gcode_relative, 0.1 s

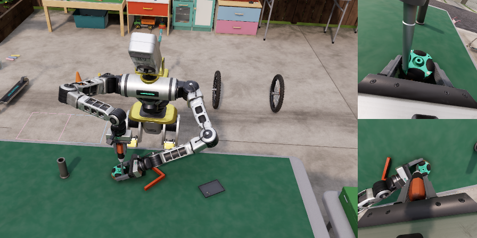R 432 -76 191, 0 0 -100, 1 -100 0, 30. L 409 -99 15, 11 -89 -44, -99 -12 -1, 78. Base. Camera 1526 248 1286, -78 -4 -62, -9 99 5

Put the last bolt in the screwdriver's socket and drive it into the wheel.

T1 G91 G1 X-0.5 Y-0.2 Z2.7 A0.0 B0.0 C0.0 S0.0
T2 G91 G1 X0.0 Y0.0 Z0.0 A0.0 B0.0 C0.0 S68.3
